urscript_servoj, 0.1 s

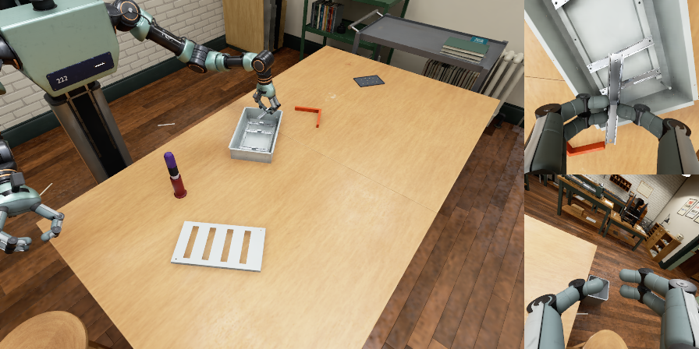R joints 27 29 105 15 -64 74, 701 -399 345, 92 -14 -36, 6 -87 49, 20, tips 0 -19 129, 12 18 131, -12 18 131. L joints 27 40 74 33 -100 -9, 526 537 94, 6 6 -100, -100 -4 -6, 8, tips 0 14 129, 12 -11 131, -12 -11 131. Torso joints 691. Base. Camera 1254 -345 877, -45 52 -72, 76 65 -1
servoj([0.4790, 0.5049, 1.8356, 0.2654, -1.1116, 1.2908]) # right
rq_move(216) # right
set_thumb([0.000, -0.019, 0.129]) # right
set_index([0.012, 0.018, 0.131]) # right
set_middle([-0.012, 0.018, 0.131]) # right
servoj([0.4672, 0.7044, 1.2909, 0.5807, -1.7488, -0.1509]) # left
rq_move(239) # left
set_thumb([0.000, 0.014, 0.129]) # left
set_index([0.012, -0.011, 0.131]) # left
set_middle([-0.012, -0.011, 0.131]) # left
set_torso([0.691])
set_base([0.000, 0.000, 0.0000])

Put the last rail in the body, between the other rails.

set_thumb([0.000, -0.018, 0.129]) # right
set_index([0.012, 0.017, 0.131]) # right
set_middle([-0.012, 0.017, 0.131]) # right
servoj([0.4868, 0.6480, 1.2949, 0.5360, -1.7764, -0.3963]) # left
rq_move(255) # left
set_thumb([0.000, 0.009, 0.128]) # left
set_index([0.012, -0.006, 0.128]) # left
set_middle([-0.012, -0.008, 0.128]) # left
